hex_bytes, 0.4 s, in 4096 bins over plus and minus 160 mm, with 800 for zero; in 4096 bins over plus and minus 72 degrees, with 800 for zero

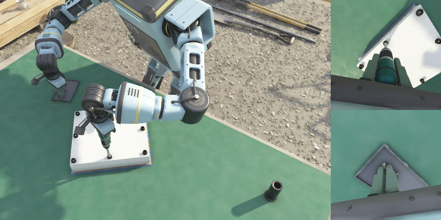R -517 1044 1004, 2 100 2, -75 0 66, 4. L -220 865 611, -1 100 0, -65 -1 76, 31. Base. Camera 1819, 0 76 65, 100 0 0

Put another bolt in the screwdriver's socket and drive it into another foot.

81F8047FB800800800EF3800800800800800800FFF800800800
